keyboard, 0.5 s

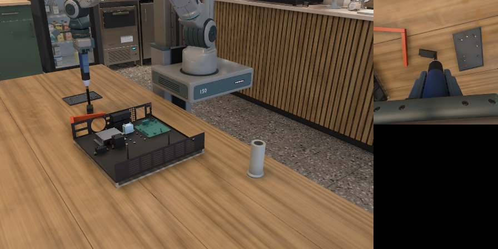R -397 373 1282, 0 100 1, -48 -1 88, 33. Base. Camera 1304, 0 43 90, 100 0 0

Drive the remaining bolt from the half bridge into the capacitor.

> d2 r4 q6 x10
